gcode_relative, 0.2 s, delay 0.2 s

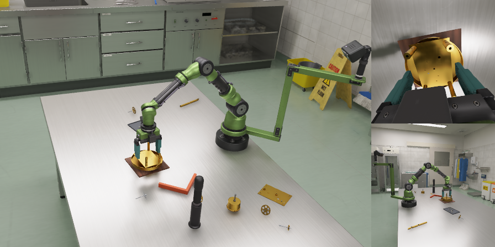R 366 -305 65, 0 0 -100, 80 -60 0, 94. Camera 1715 333 1079, -82 -28 -50, -36 93 7

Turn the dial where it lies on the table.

G91 G1 X0.4 Y0.6 Z-6.9
